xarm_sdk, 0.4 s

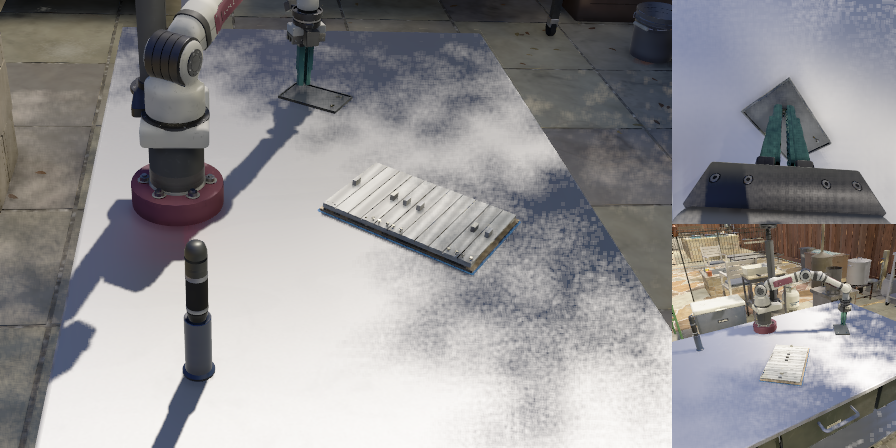R 278 477 31, 0 0 -100, 95 31 -1, 6. Camera 69 -1439 925, 13 82 -56, 99 -12 7
arm.set_servo_cartesian([277.6, 477.5, 30.9, -179.7, 0.1, 107.8])
arm.set_gripper_position(64)

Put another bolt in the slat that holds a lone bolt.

arm.set_servo_cartesian([274.5, 470.8, 27.4, -179.4, 0.1, 130.1])
arm.set_gripper_position(0)
